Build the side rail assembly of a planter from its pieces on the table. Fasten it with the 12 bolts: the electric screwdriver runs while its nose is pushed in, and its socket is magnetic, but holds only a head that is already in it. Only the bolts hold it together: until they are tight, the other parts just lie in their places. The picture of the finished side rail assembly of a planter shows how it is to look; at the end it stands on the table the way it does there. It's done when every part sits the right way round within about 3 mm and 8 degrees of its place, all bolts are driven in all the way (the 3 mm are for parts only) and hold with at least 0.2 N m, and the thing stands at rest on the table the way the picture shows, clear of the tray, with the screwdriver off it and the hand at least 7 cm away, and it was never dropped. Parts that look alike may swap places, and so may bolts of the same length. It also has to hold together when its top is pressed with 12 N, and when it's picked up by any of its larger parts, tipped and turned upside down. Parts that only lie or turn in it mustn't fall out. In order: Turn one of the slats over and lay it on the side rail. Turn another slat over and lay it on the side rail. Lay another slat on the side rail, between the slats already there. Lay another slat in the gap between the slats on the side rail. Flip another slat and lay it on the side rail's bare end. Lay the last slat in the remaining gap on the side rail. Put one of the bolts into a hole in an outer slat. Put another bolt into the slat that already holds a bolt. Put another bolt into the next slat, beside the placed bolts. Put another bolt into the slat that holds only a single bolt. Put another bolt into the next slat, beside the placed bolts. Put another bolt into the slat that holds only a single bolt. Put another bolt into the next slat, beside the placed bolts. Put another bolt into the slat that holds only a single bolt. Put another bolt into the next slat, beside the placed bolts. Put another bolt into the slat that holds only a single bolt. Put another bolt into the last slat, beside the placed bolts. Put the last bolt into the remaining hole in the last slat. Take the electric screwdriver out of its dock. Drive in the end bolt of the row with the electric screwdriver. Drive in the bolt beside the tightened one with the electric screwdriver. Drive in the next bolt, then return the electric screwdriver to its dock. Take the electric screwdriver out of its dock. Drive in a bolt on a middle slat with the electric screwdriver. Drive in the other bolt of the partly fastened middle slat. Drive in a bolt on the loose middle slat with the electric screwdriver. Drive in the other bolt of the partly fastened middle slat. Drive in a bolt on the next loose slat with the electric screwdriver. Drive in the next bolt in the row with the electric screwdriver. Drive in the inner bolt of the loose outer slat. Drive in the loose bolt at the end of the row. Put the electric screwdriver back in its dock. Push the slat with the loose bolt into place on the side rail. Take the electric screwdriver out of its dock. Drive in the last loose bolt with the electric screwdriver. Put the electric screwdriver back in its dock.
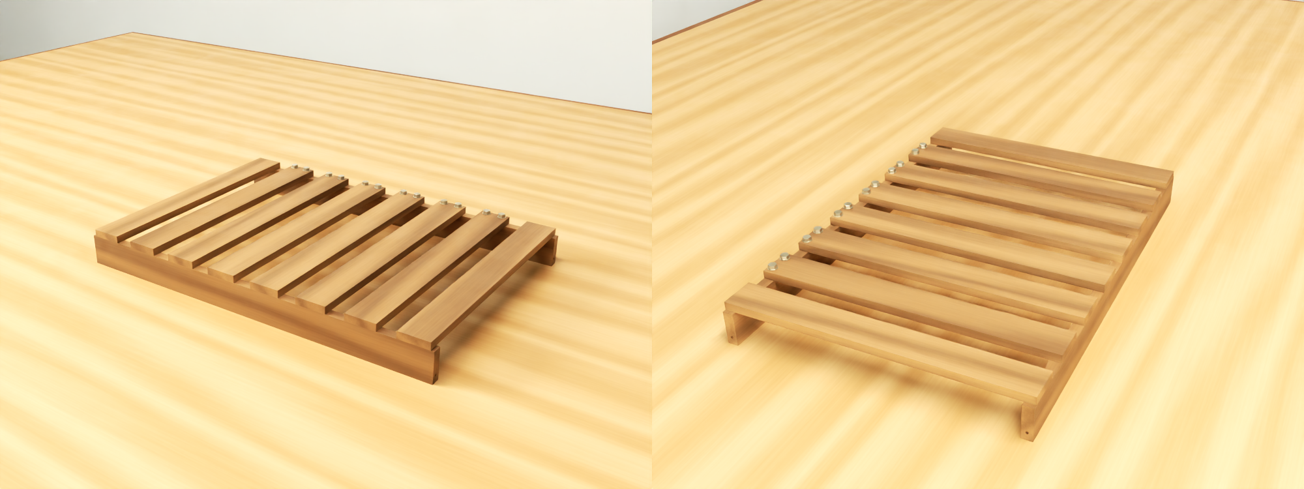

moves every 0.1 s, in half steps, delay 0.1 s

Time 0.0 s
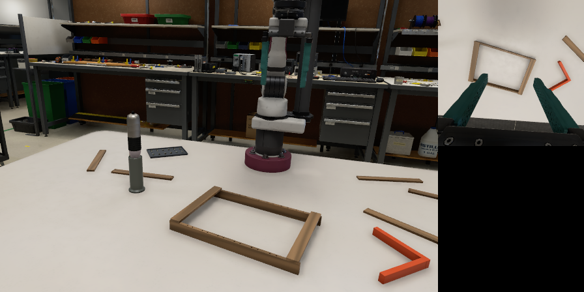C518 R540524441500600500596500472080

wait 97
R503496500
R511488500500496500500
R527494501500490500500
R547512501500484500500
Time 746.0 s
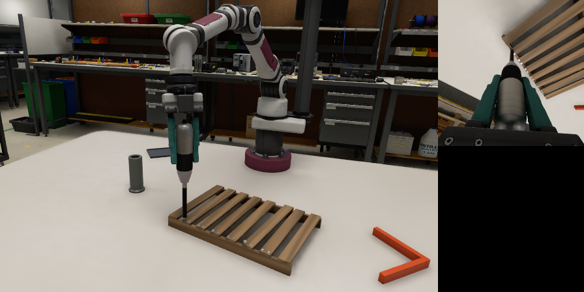C518 R485564413506598482596500529036

R501508499
R501510501
R501510501
R500510500500500500490
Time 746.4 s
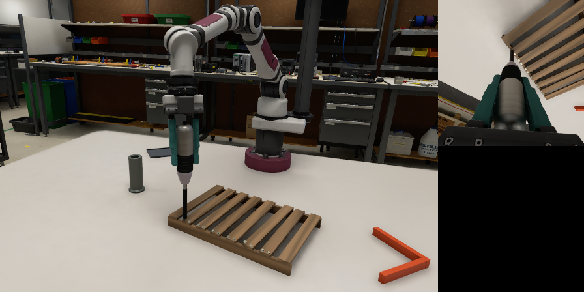C518 R486565413505598482596500529036

R500508500500500500490
R500506500500500500490
R500506500500500500490
hold
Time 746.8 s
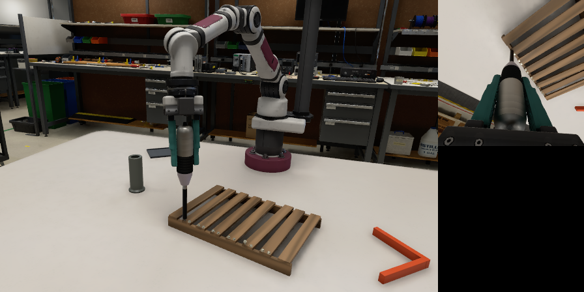C518 R486565413505598482596500529036

hold
hold
R500506500
hold
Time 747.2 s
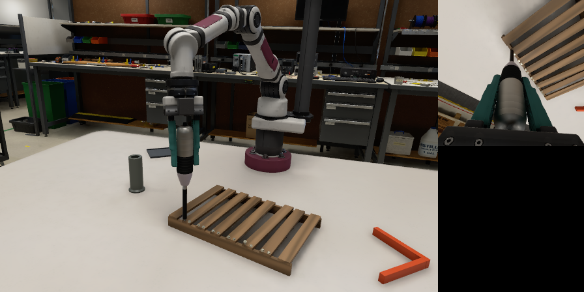C518 R486566413505598482596500529036

R499506499
hold
hold
hold
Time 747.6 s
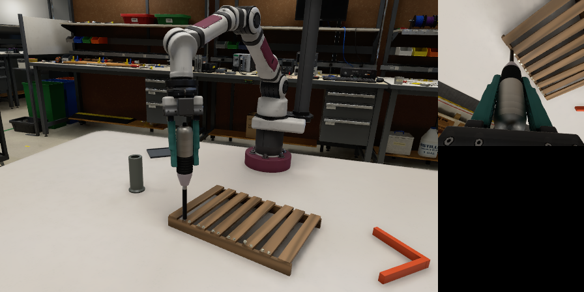C518 R485566413506598482596500529036

R500506500
hold
hold
hold
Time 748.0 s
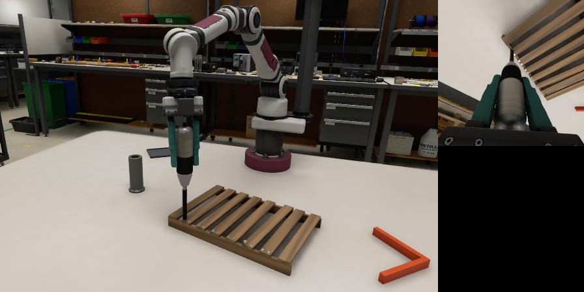C518 R486566413506598482596500529036

hold
hold
R500506500
hold
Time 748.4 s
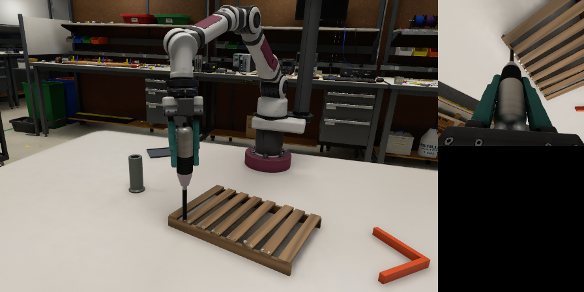C518 R486566413506598482596500529036

hold
R499506499
hold
hold
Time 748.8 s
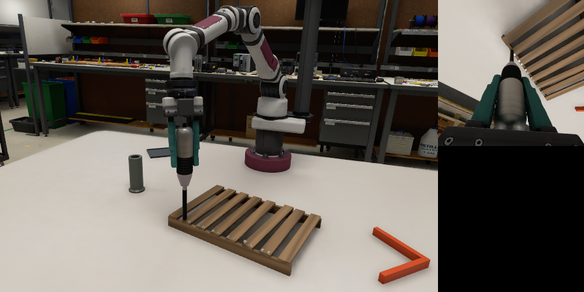C518 R485566413506598482596500529036

hold
R500506500
hold
hold
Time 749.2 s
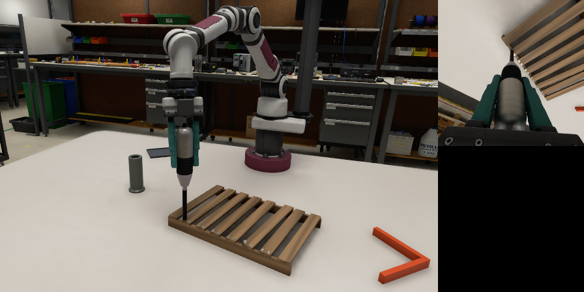C518 R485566413506598482596500529036

R499506499
hold
hold
R499506499
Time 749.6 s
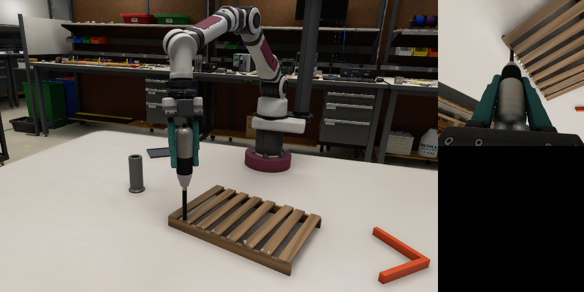C518 R485566413506598482596500529036

hold
R500506500
hold
hold
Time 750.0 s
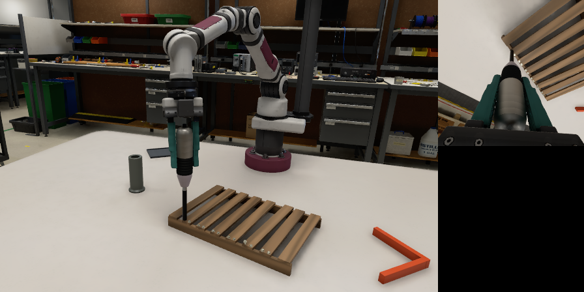C518 R485566413506598482596500529036

hold
hold
R499506499
hold
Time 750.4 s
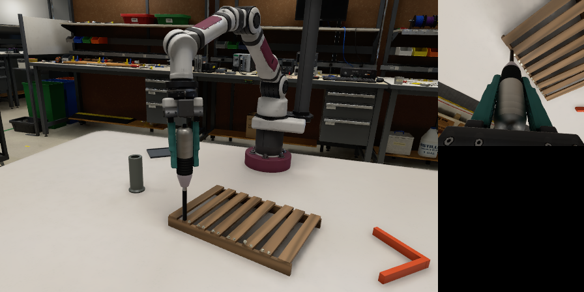C518 R485566413506598482596500529036

hold
R500506500
hold
hold
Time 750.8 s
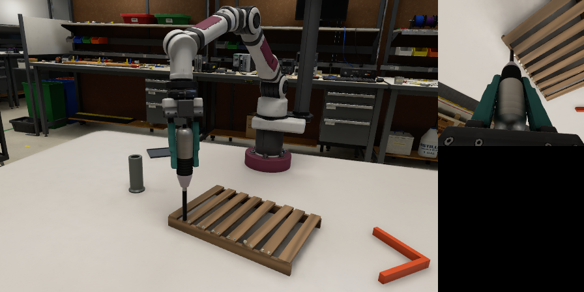C518 R486566413506598482595500530036

hold
hold
hold
hold
hold
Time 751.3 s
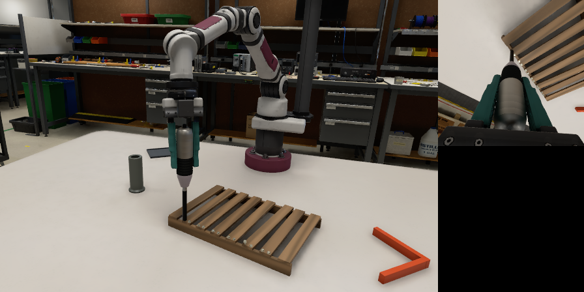C518 R485566413506598482596500529036

hold
hold
hold
hold
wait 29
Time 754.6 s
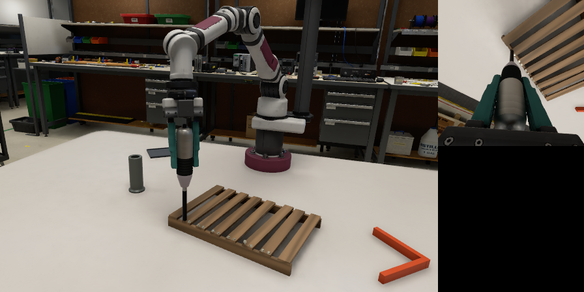C518 R485566413506598482596500529036

hold
hold
hold
hold
hold
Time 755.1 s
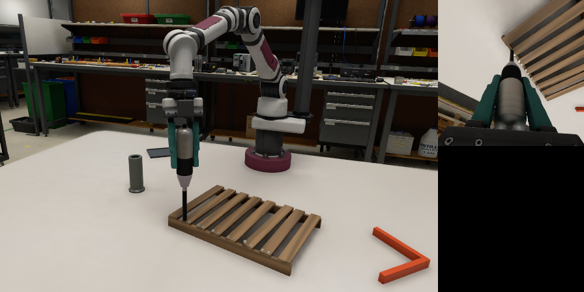C518 R485566413506598482596500529036

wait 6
R500504500
R500498500
R501494501
R511496505497500509500
R523498511495500520500
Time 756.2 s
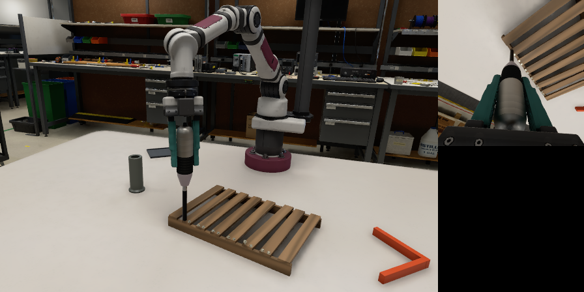C518 R487566413502598480596503529036

R530500512493500524500
R533502512493500524500
R533502512495500523500
R530504509495500520500
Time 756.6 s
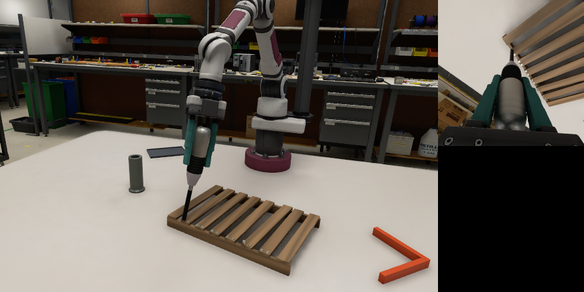C518 R494567416480594474592527527035

R527500507495500514500
R521496504497498509500
R510492501
R501486499500500497500
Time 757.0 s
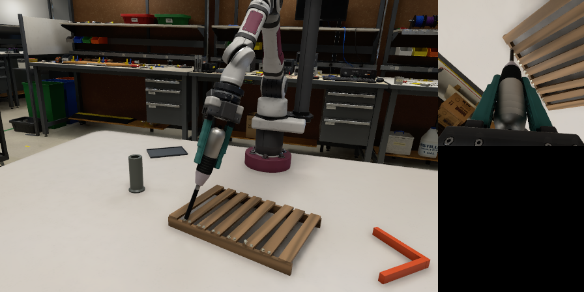C518 R497566417475592471590533528036

R500478494499506496500
R504474493499512496500
R513474487498524493500
R521476478497538486500
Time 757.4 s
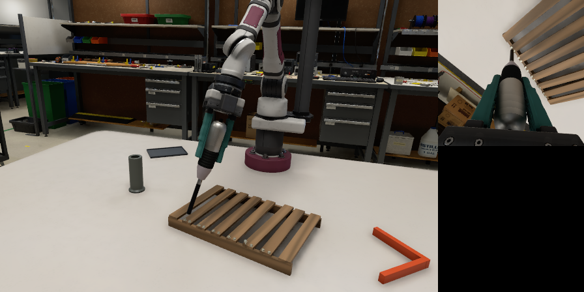C518 R499561415476593473594529518036

R526482473494548483500
R528484468494554483500
R529486467494556483500
R529488467496558485500
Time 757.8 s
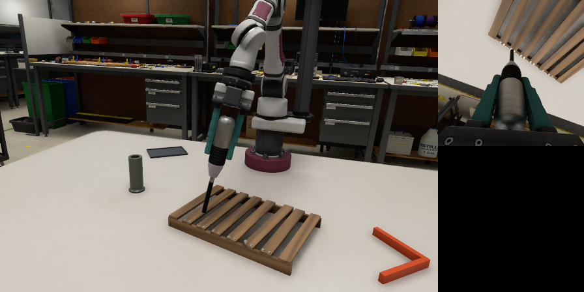C518 R506558407479596480595515472036

R531492466496558485500
R529494467496558487500
R531496466496558490500
R531498466496558490500
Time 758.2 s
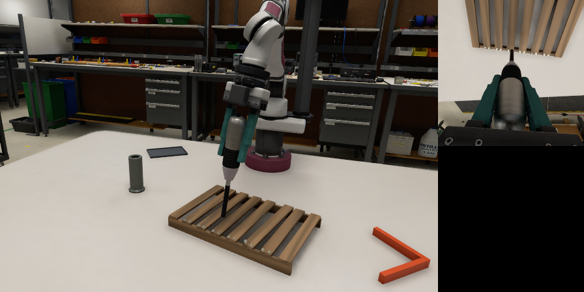C518 R512557400480597488574506433035

R528502466494558492500
R526504467496556493500
R522506471497552494500
R519510474496546496500
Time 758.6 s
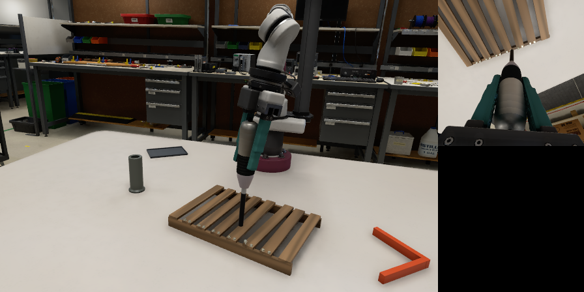C518 R517558394481598493544502410036

R514514480497536497500
R512516484499526499500
R510516490499516499500
R503512494
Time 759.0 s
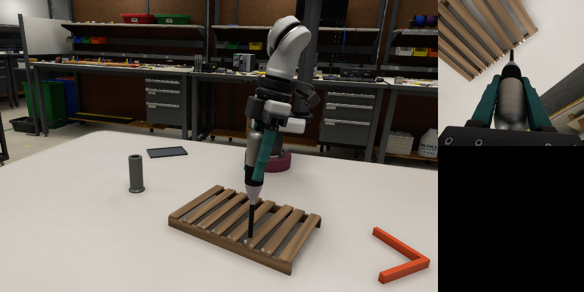C518 R520562391481598496523500403036

R499506499
R500500500500500500500
hold
hold
R500498500
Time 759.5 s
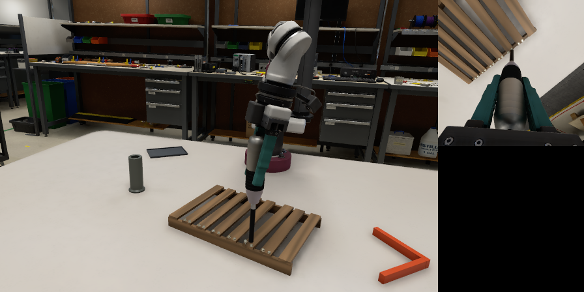C518 R520563390482598496523500403036

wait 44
R501500501
R503502503
R504504501
R501504501
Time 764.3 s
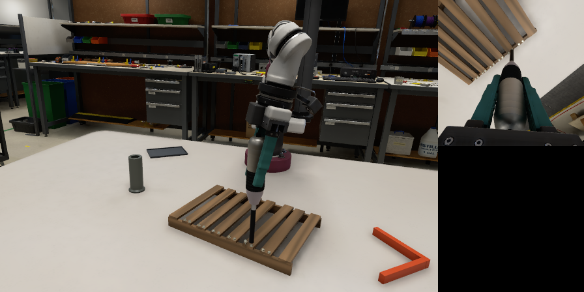C518 R520564391482598496523500403036

R500504503
R500502500
R500500500
R500502500
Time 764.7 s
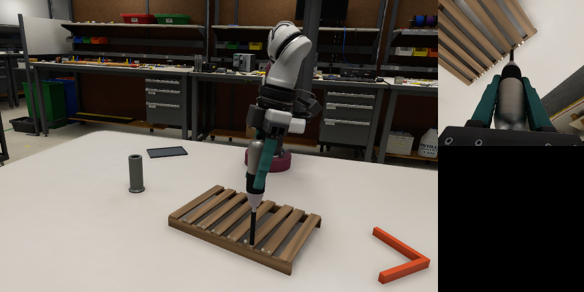C518 R520565391482598496523500403036

R500504500
R500504500
R500504500500500500490
R500506500500500500490
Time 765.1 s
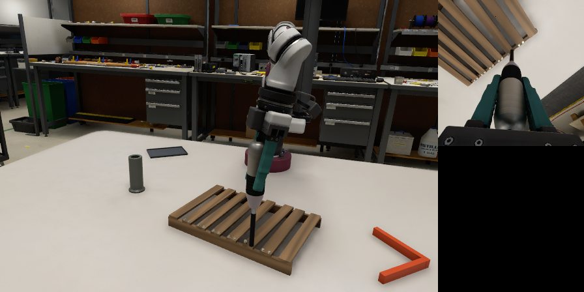C518 R520566391481598496523500403036

R500508500500500500490
R499506499500500500490
R499506499
hold
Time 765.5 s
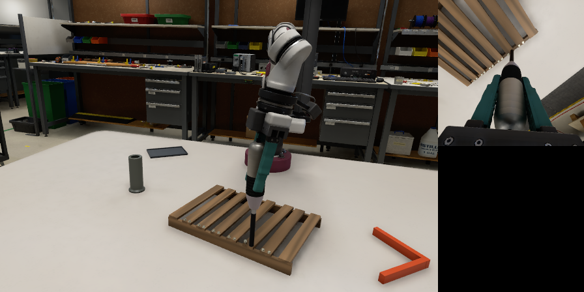C518 R520566391482598496524500403036

hold
hold
hold
hold
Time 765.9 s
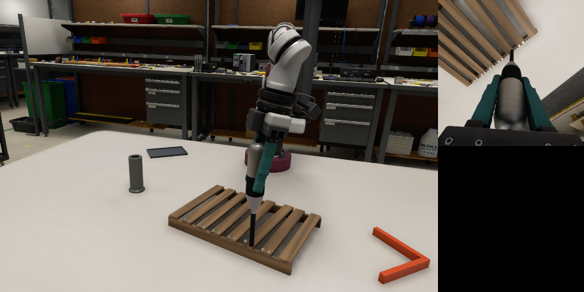C518 R520566391481598496523500403036

hold
hold
hold
hold
hold
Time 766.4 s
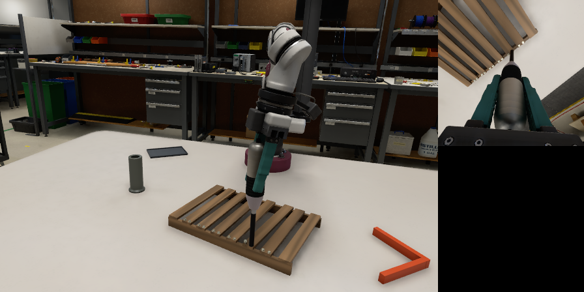C518 R520566391482598496523500403036

hold
hold
hold
hold
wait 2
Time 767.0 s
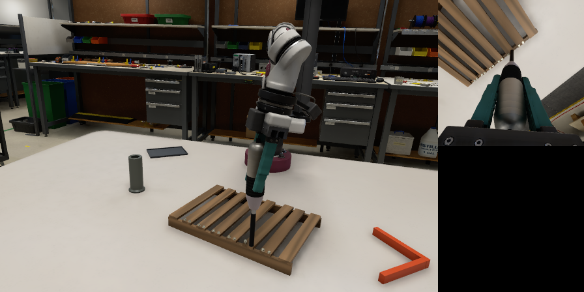C518 R520566391482598496523500403036

hold
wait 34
R500504500
R501498501
R503494503
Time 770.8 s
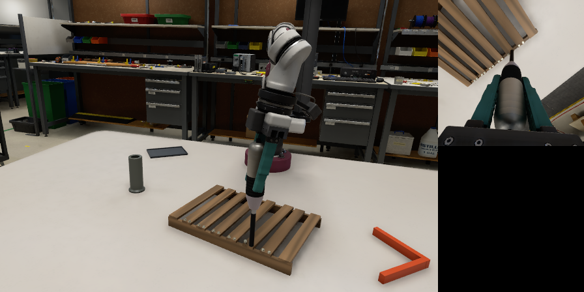C518 R520566391481598496523500403036

hold
R501500501501494499500
R500500500501482499500
R500500500501470499500
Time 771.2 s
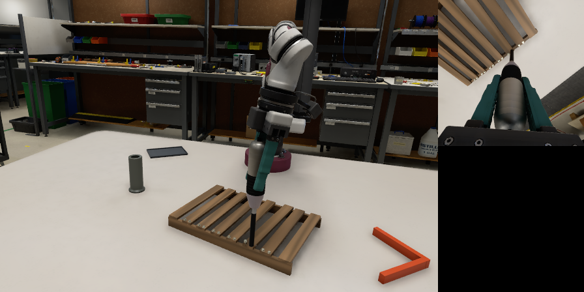C518 R520566391481598495527500404036

R501500501500464500500
R501500501500464500500
R503500500501464499500
R503500500501464499500
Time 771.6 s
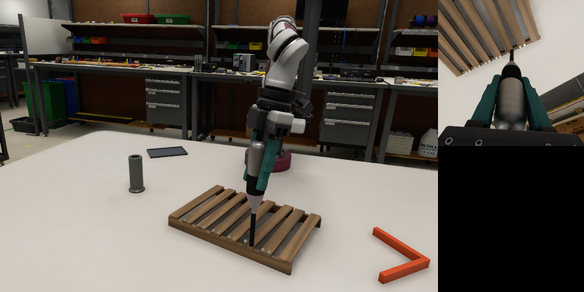C518 R521566391483598489551499414036

R503500500501464499500
R501500499501464499500
R501498499501464499500
R500498500500470500500
